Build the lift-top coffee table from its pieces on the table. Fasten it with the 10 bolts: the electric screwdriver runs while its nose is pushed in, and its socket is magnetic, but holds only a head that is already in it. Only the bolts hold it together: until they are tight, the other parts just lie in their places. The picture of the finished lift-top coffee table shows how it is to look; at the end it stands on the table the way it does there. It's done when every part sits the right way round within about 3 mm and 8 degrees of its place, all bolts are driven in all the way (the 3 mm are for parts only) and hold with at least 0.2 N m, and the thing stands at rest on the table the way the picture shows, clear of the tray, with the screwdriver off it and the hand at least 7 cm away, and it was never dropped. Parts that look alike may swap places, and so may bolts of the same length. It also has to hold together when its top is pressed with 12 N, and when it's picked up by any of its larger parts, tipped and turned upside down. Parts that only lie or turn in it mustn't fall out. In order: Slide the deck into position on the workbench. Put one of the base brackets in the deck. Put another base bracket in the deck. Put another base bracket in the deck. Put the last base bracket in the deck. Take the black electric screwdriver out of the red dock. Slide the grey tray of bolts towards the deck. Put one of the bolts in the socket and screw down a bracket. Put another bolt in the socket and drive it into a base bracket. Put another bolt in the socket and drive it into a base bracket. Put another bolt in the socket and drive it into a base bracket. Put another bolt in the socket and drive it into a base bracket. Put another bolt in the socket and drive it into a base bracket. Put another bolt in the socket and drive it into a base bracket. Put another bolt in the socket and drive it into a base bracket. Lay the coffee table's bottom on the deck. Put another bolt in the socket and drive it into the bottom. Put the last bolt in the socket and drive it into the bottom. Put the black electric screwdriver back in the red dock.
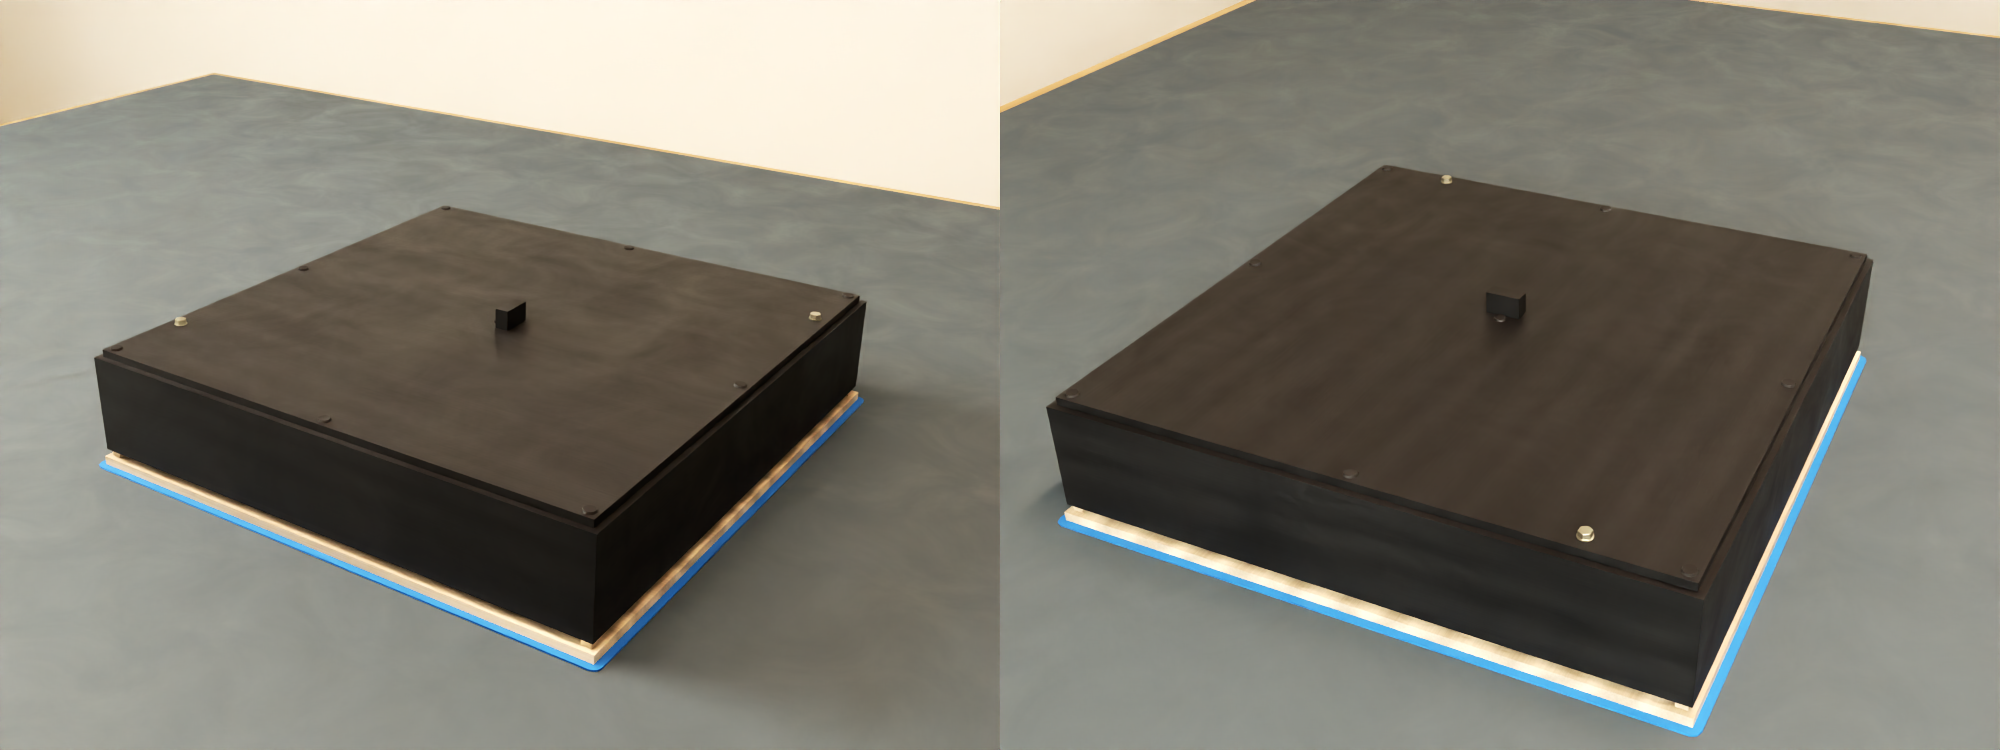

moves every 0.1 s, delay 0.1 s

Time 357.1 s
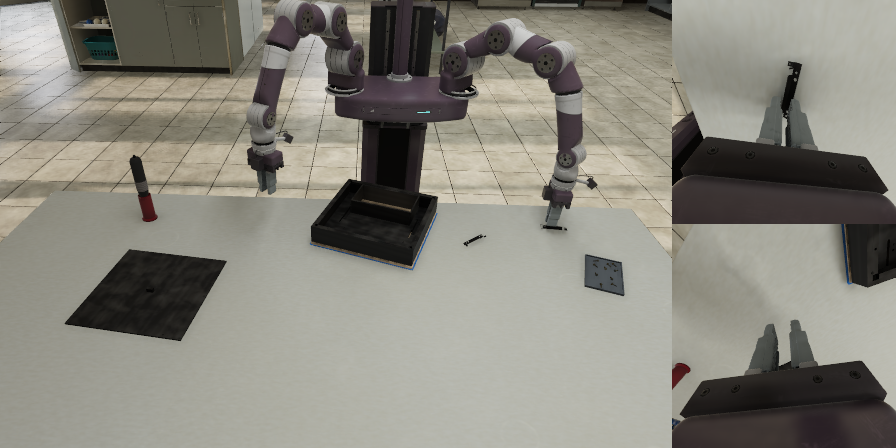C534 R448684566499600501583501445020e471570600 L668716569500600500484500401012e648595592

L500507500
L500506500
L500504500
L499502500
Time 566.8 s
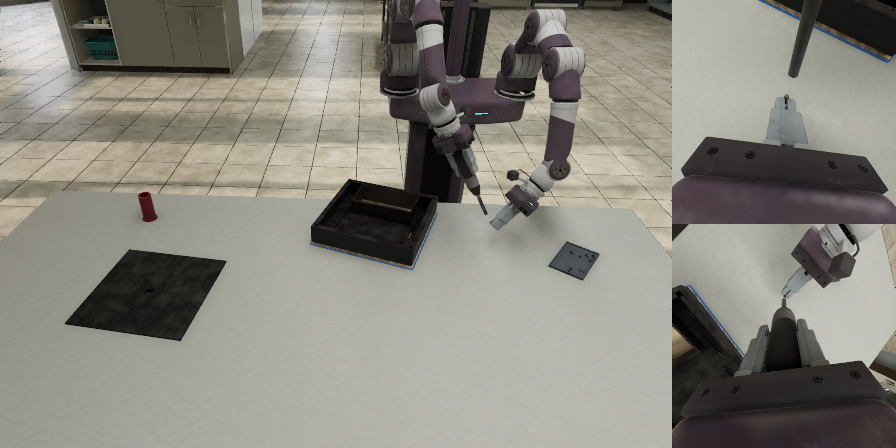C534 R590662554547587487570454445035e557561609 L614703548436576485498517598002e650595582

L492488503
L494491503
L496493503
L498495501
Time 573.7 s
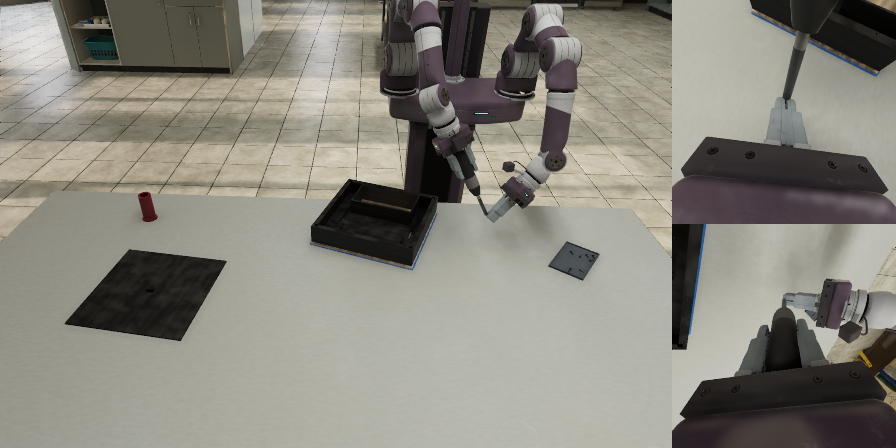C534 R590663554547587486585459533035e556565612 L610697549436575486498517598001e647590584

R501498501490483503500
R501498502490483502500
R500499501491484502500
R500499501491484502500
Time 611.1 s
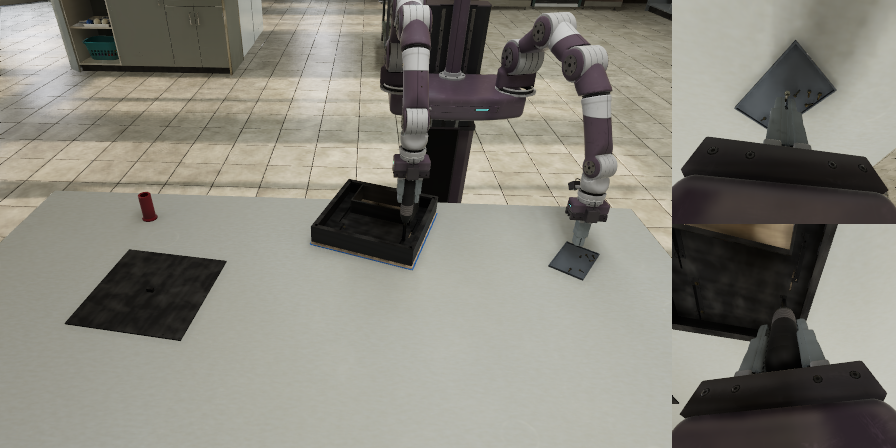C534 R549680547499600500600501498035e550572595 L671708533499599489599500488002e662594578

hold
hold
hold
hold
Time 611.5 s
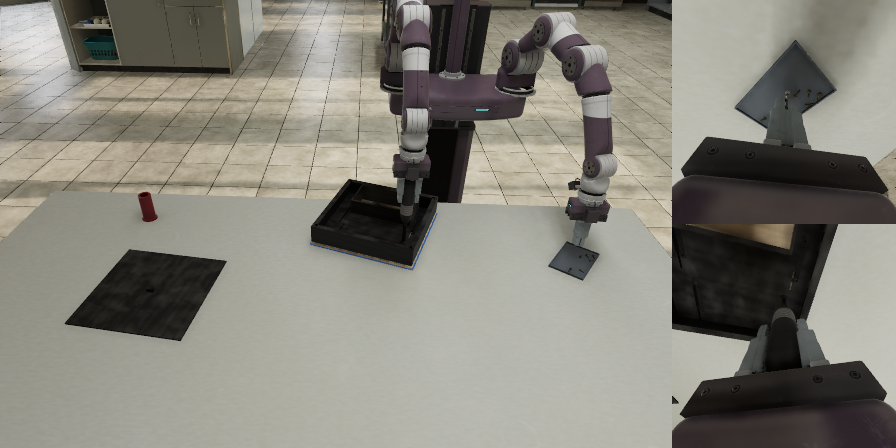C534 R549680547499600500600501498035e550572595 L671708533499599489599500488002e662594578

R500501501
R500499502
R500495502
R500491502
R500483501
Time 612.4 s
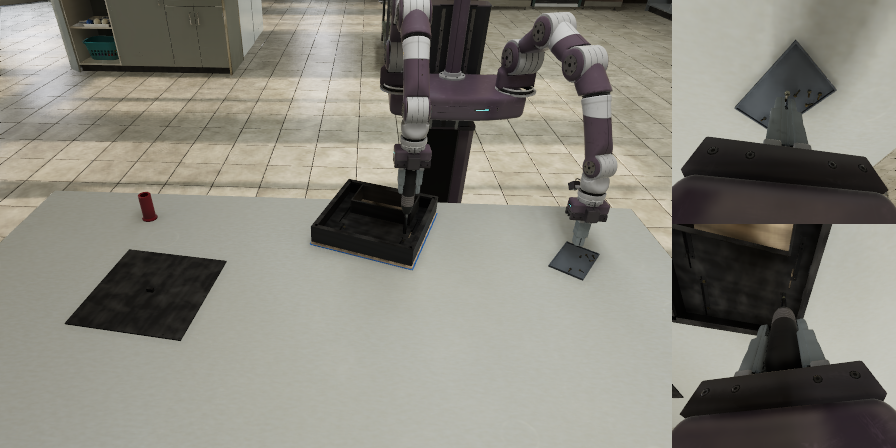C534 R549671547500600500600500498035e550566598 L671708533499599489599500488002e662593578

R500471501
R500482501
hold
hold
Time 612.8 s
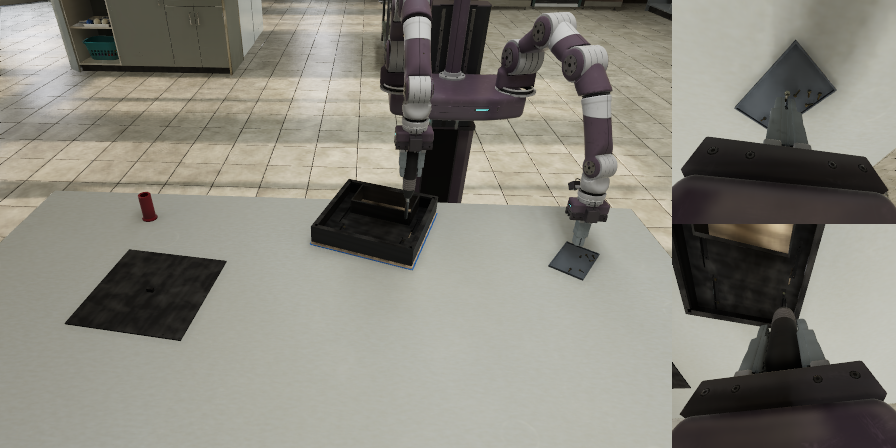C534 R549659547499600500600500498035e550560603 L671708533499599489599500488002e662594578

hold
hold
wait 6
L499499501
R504499502499503499500 L494500502500496502500
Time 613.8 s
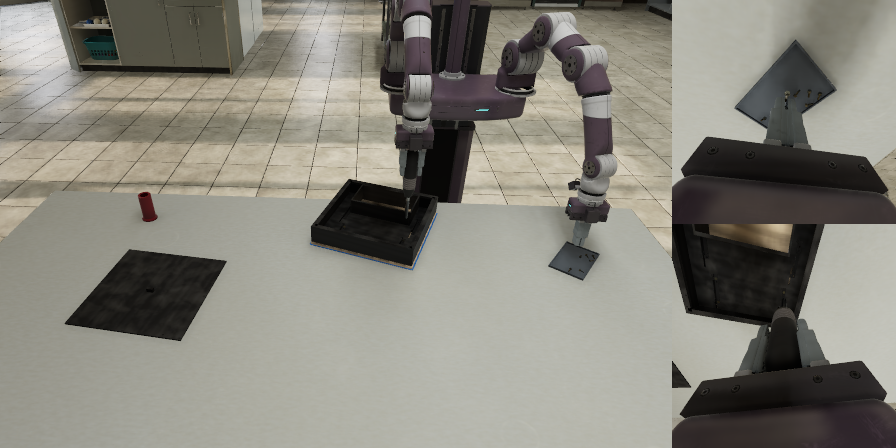C534 R549659547499600500600501498035e550560603 L671708533499599489599500488002e662594578

R510500502498505497500 L488500503501491505500
R520502502498509493500 L476502505503482511500
R529504503497513489500 L464503507505473517500
R539506505497517486500 L457502509506467520500
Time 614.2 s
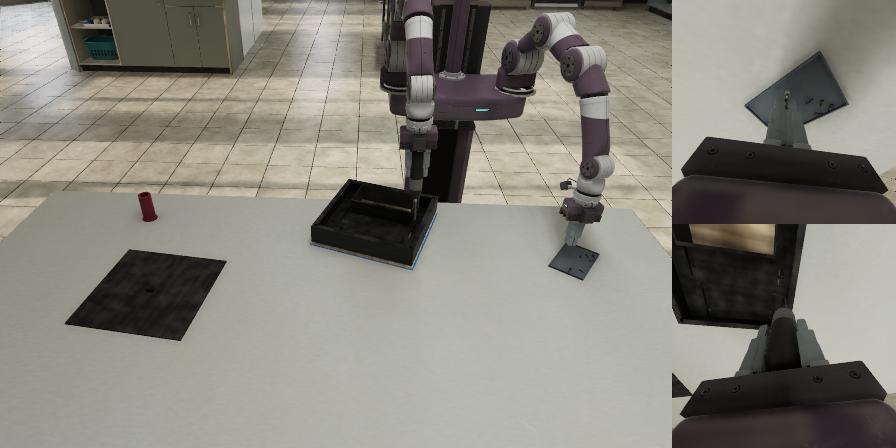C534 R555660547506600497599494488035e551560603 L664709534490599491599510508002e661594578

R547504507498520483500 L455500511507465521500
R550502509500520481500 L454497512508464522500
R550500510501520480500 L452495512509464523500
R545499511503517481500 L451493512511464523500
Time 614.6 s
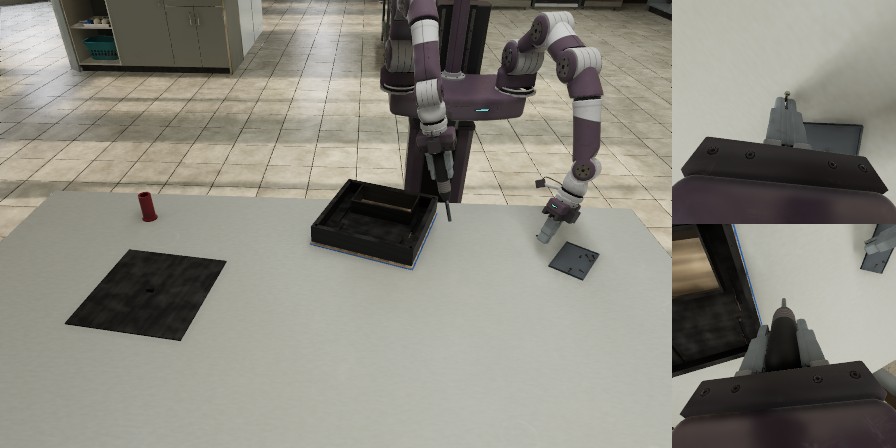C534 R574662550528596491588471462034e554560606 L645709538467594490576533556002e659595578

R491499500500497503500 L508500499498506496500
hold
hold
hold
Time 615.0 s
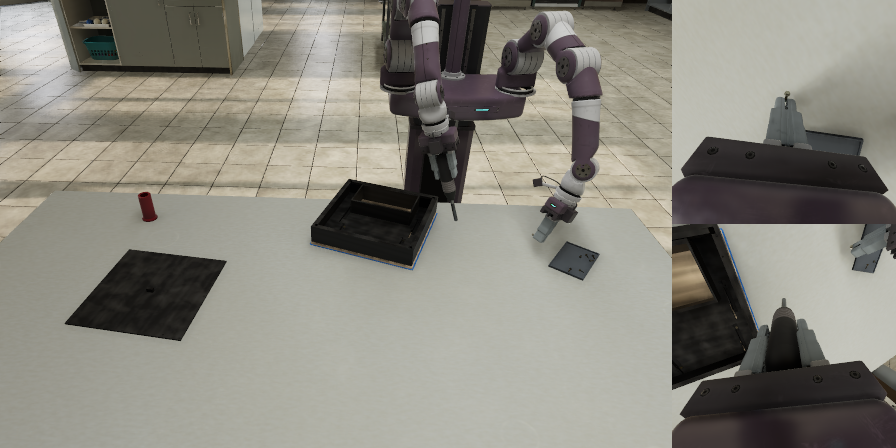C534 R575663550529595491587470461035e554560605 L645709538466593490575534557002e658595579

L500498502500500500500
R499496502
hold
hold
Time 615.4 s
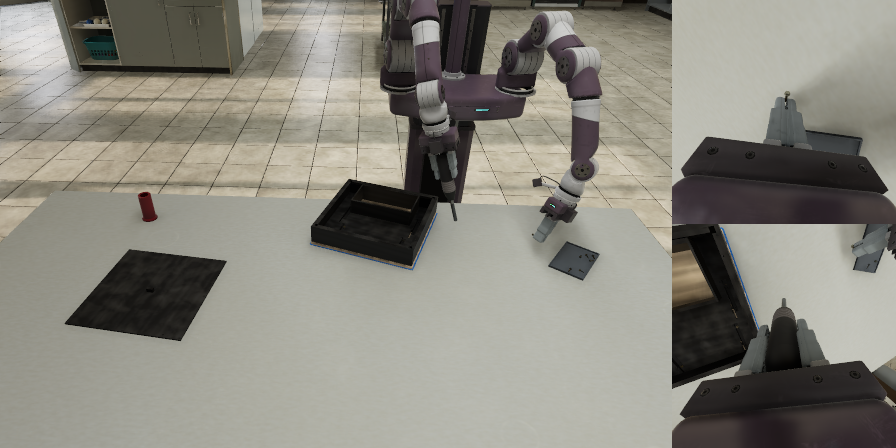C534 R575662550528595491587470461035e554560606 L645709538466594490575533557002e658595579

hold
R503498502500501499500 L497499502500498501500
R508497503500503496500 L492498503501494504500
R512495504500504494500 L488497504502491506500
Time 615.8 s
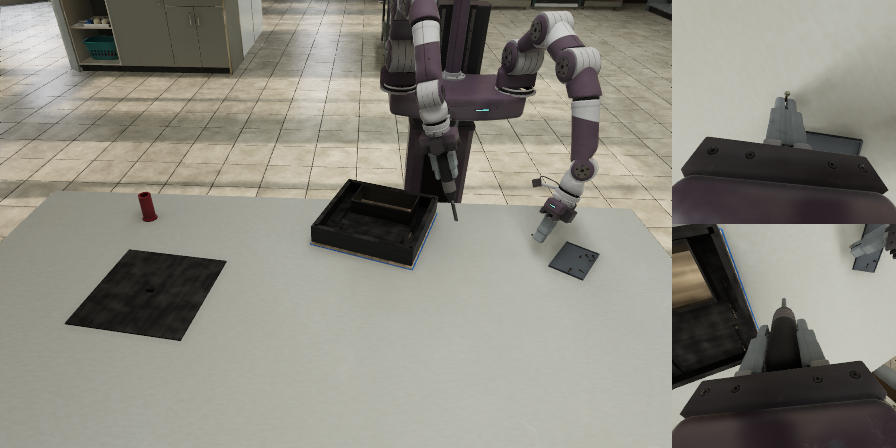C534 R576662550529595491587469460035e555560606 L644709538465593490574534559002e658595579

R513495504500505494500 L486497505502490507500
R518496505501506492500 L479496507505485511500
R526497508502509489500 L467493511510475517500
R527496509503509489500 L459490513515470521500
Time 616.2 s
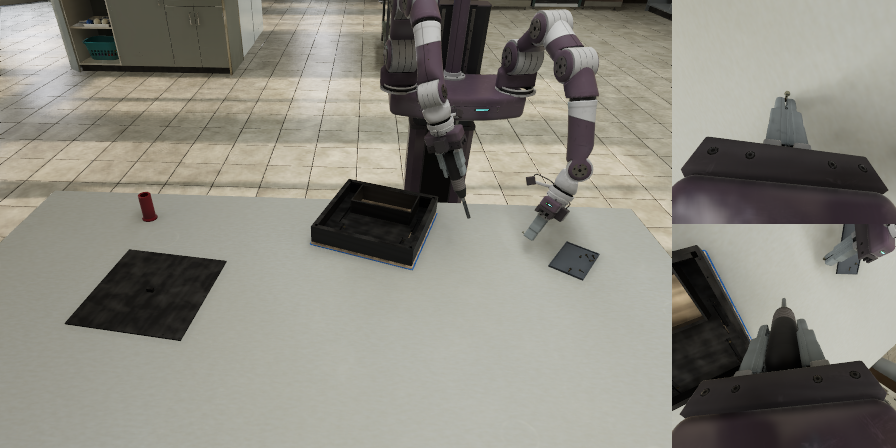C534 R583662551538592489579461453035e555560607 L636708540456589488555538574002e657595580

R521497508503507491500 L458488515519470522500
R513496505502504494500 L462490515520474521500
L468493513518479519500
L477497510513486514500
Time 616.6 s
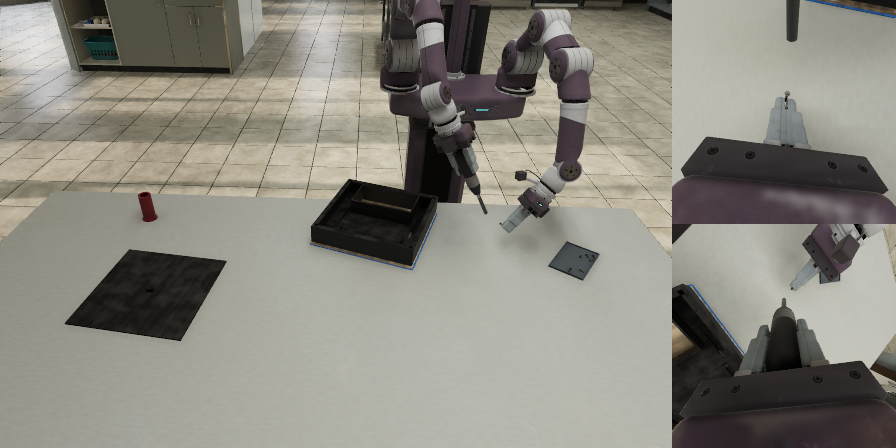C534 R591661554547588488570455445035e557561608 L620704546437576488511525596002e654596580

R500498501500500499500 L486500507508492508500
L493502504
L498501502501499501500
R499498501
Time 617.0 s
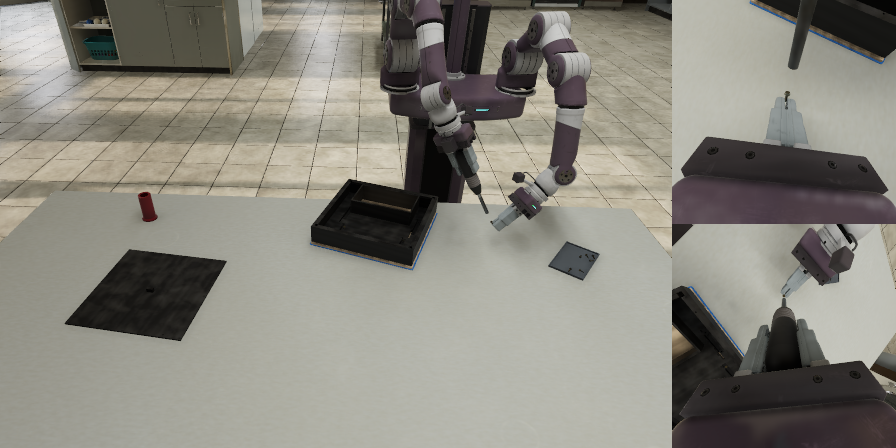C534 R591661554547587488570455445035e557561608 L615704548430571488499515599002e653599579

L500499501
hold
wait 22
L498496501
L496493501
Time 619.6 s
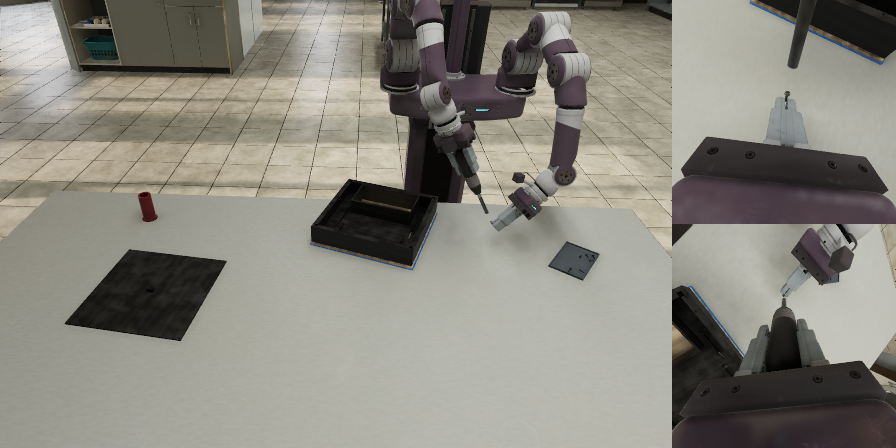C534 R591661554547587488570455445035e557561608 L615704548430571488499515599002e653599579

L493489501
L491487502
L492487502
L494489502
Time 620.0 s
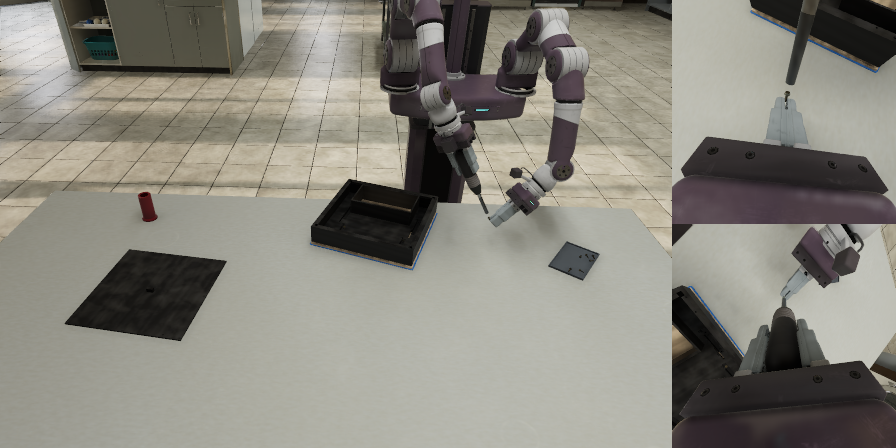C534 R591661554547587488570455445035e557561608 L612700548431571488498515599002e651595580

L496492502
L497495501
hold
hold
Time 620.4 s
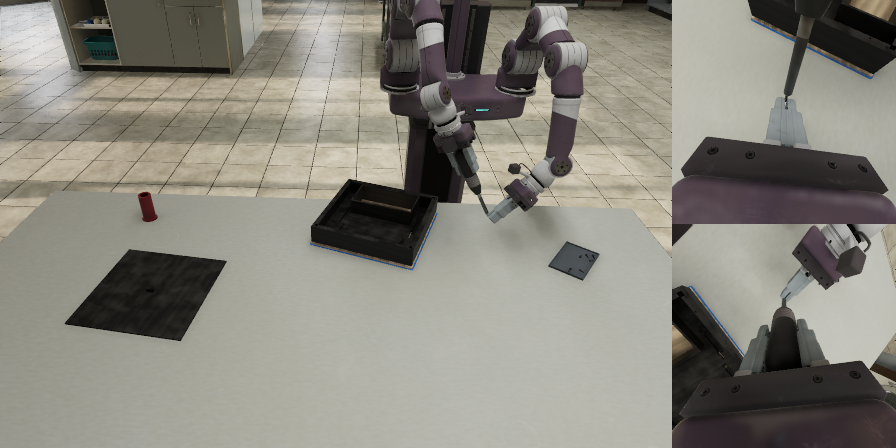C534 R591661554547587488570455445035e557561608 L611697548431571488498515599002e650592581

hold
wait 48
R499498501497496500500
R499499501494490501500
R499499500492485502500
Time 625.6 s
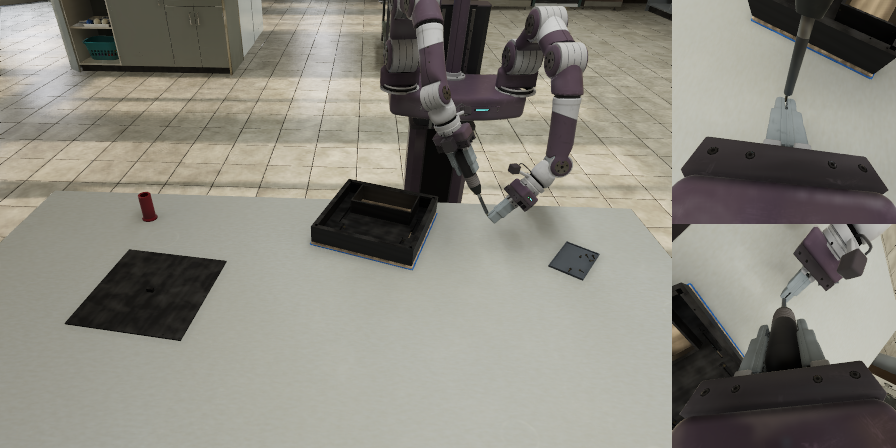C534 R590661553547587488572454449035e557561609 L610697548430571488499515599002e650592581

R499500501491484502500
R499499501490483502500
R500498501490483502500
R501498501490483502500
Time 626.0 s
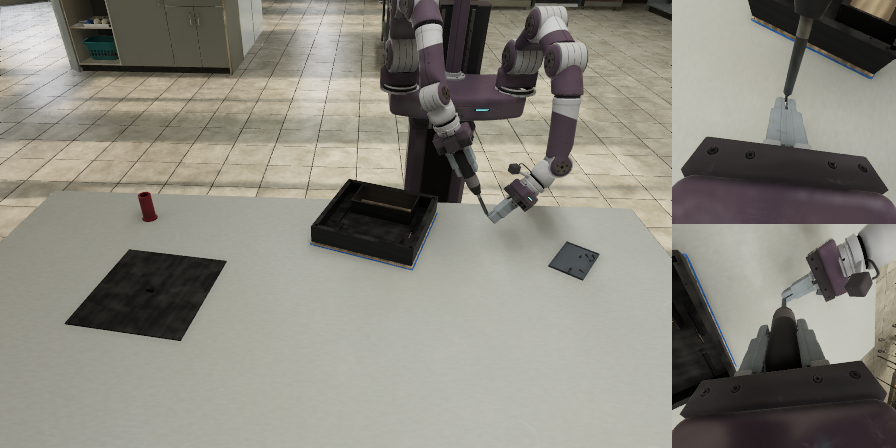C534 R590661553547587488584451477035e556562609 L611697548430571488498515599002e650592581

R501498501491484502500
R501498501491484502500
R501499502490484502500
R500499502490483501500
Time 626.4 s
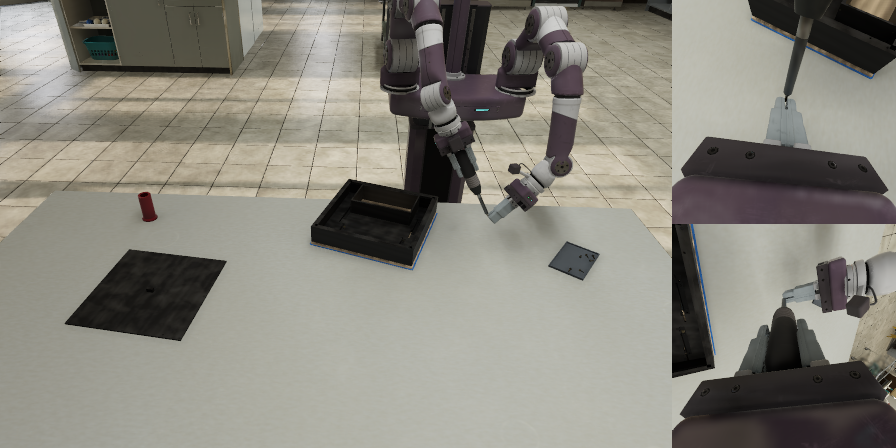C534 R591661553547588488588453504035e557563611 L611697548431571488498515599002e650592581

R499499502491483501500
R499499501491483501500
R499499500491484502500
R500498500491484502500
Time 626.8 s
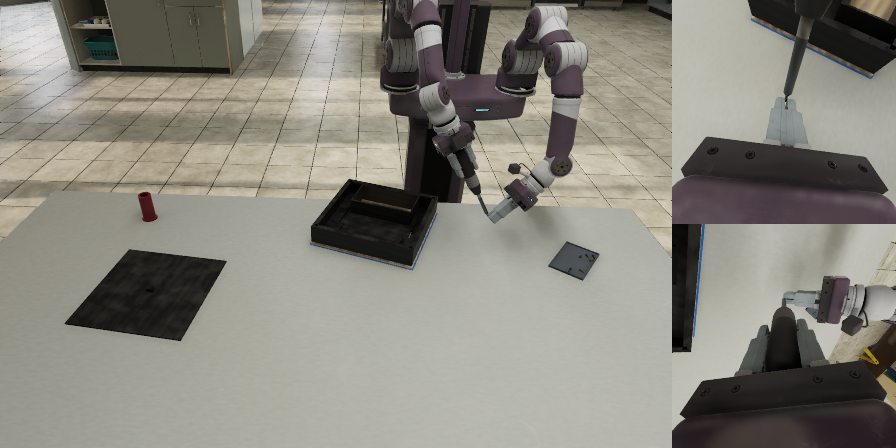C534 R590661553547587488585458531035e556564611 L611697548430571488499515599002e650592581

R501498500490483502500
R501498501490483502500
R501497501491484502500
R500498502491484502500
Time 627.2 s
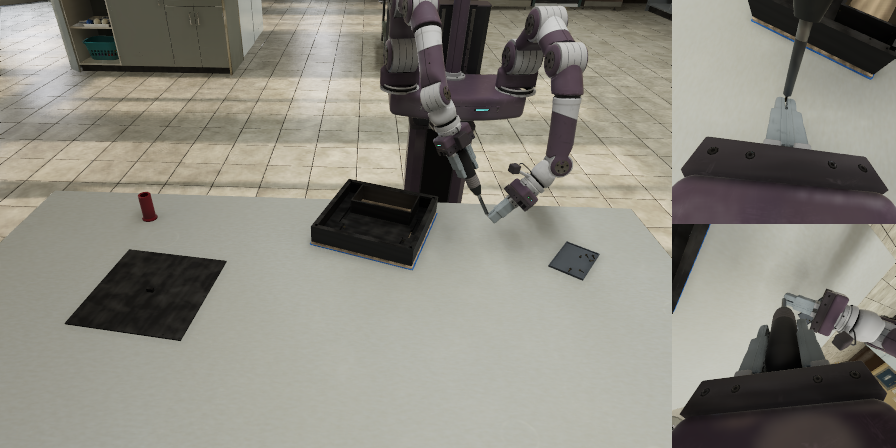C534 R591661553547587488577466553035e556565612 L611697548430571488498515599002e650592581

R500498501490483502500
R500499501490483501500
R500499501491484501500
R500499501491484502500
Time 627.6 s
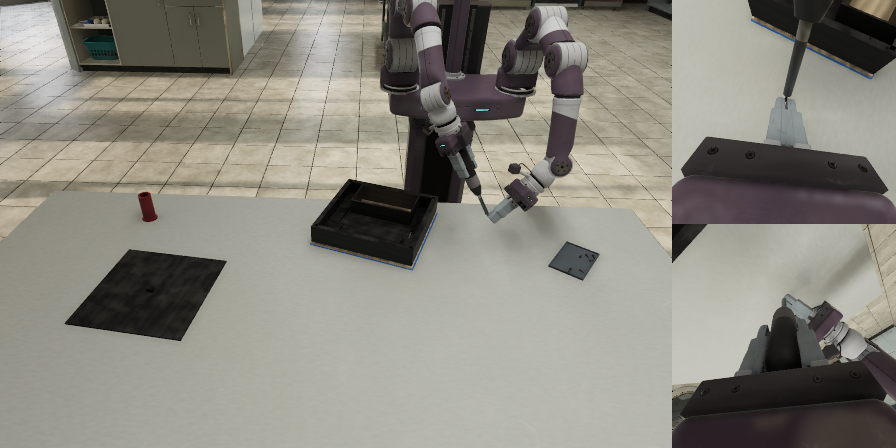C534 R591661553547587488563477574035e556566613 L611697548430571488499515599002e650592581

R500499501490483502500
R500499501490483502500
R500498501491484502500
R500498501491484502500
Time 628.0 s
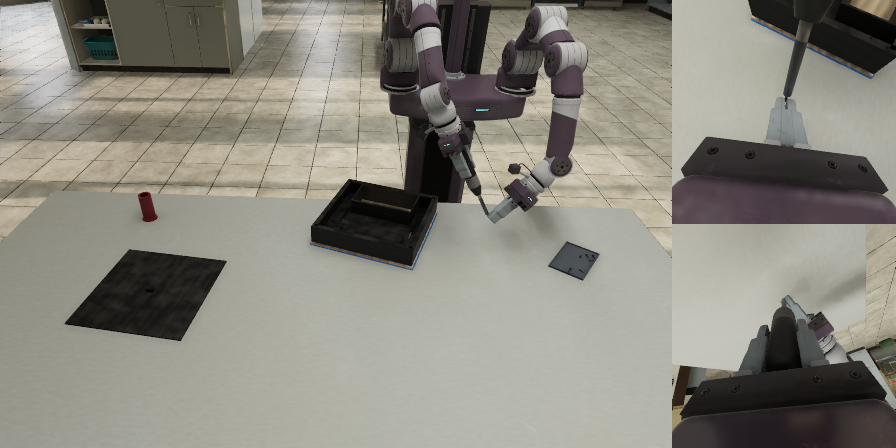C534 R591662553547587487543490590035e556567614 L611697548431571488499515599001e650592581

R501499501491483502500
R500499502490483502500
R500499502490483502500
R500498501493487501500
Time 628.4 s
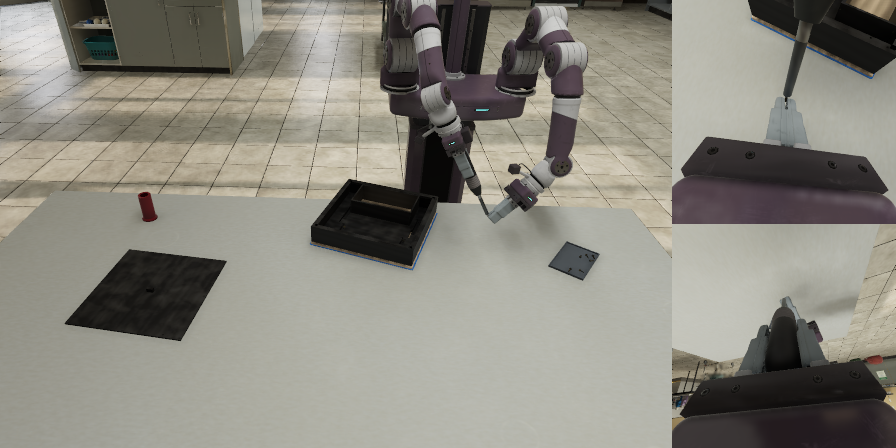C534 R591662553547587487520504598035e556569614 L611697548431571488499515599002e650592581

hold
hold
hold
hold
Re501494494
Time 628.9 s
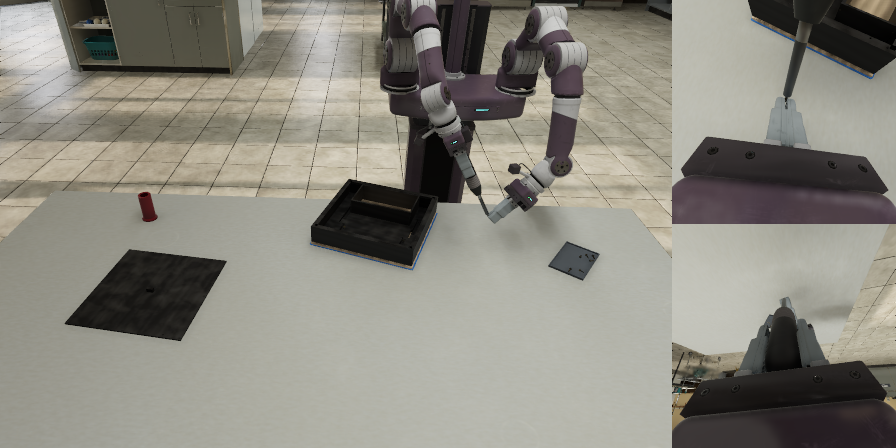C534 R591661553547587487512508599035e556569615 L611697548430571488499515599001e650592581

hold
hold
R500500502 L500500502
hold
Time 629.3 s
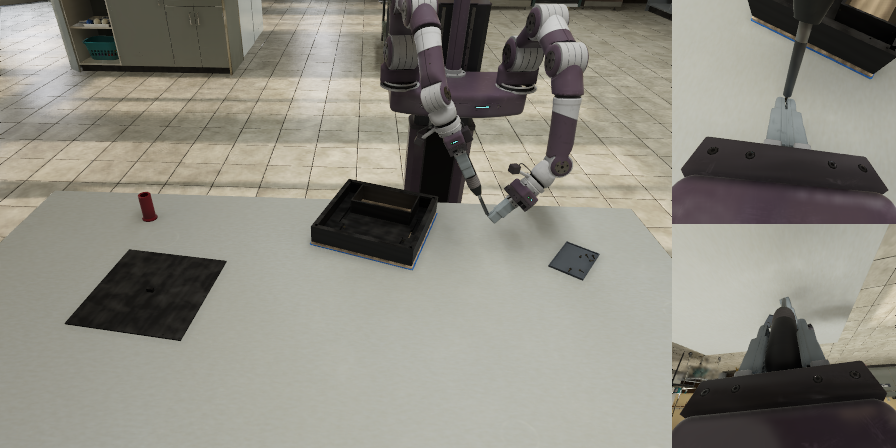C534 R591662553547587487512508599035e556567613 L611698548430571488499515599001e650592580

hold
hold
hold
hold
hold
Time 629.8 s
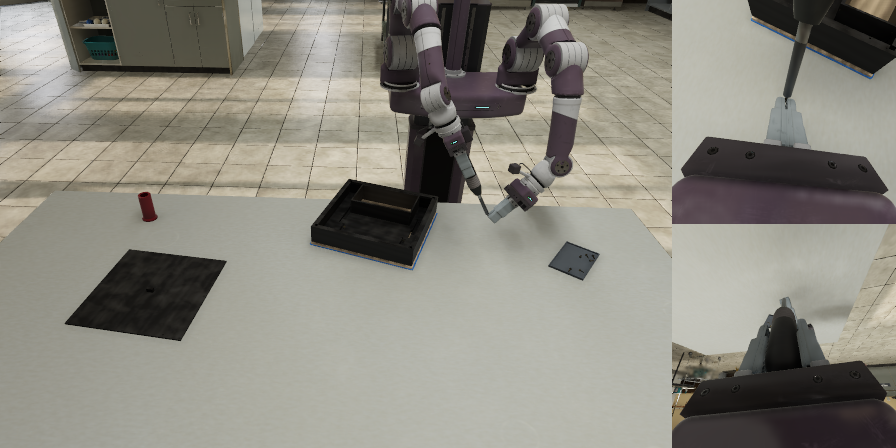C534 R591662553548587487512508599035e556568613 L611697548430571488499515599001e650592580

hold
hold
hold
hold
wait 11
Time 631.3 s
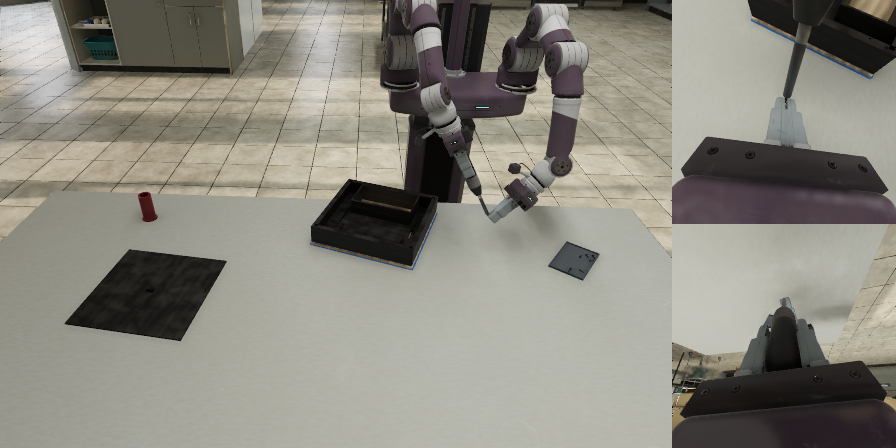C534 R591662553548587487512508599035e556568613 L611697548430571488499515599001e650592580

hold
hold
hold
hold
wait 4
